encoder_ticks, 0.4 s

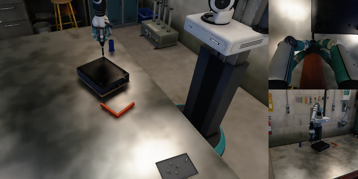R joints 39 51 80 1 48 -5, 553 -399 198, 2 -1 -100, 82 -57 2, 30, tips 0 -22 145, 20 -6 146, 13 19 146, -15 20 146, -23 -7 146. Torso joints 791. Base. Camera 874 729 773, -34 -68 -65, -90 43 2
2493,2631,2959,2055,2592,1995,30,0,-22,145,20,-6,146,13,19,146,-15,20,146,-23,-7,146,791,0,0,2048

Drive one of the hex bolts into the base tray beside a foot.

2492,2634,2958,2055,2589,1996,15,-2,-5,136,-7,2,128,-4,-1,130,0,-8,126,7,7,125,791,0,0,2048
